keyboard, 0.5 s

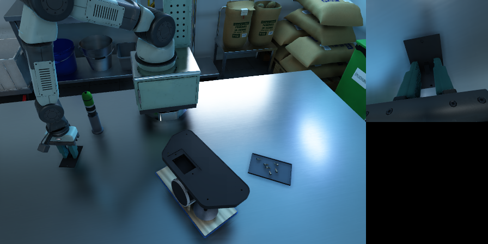R -411 739 591, 0 100 0, -100 0 2, 26. Camera 1517, 1 69 72, 100 -2 0

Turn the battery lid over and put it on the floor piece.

> x26
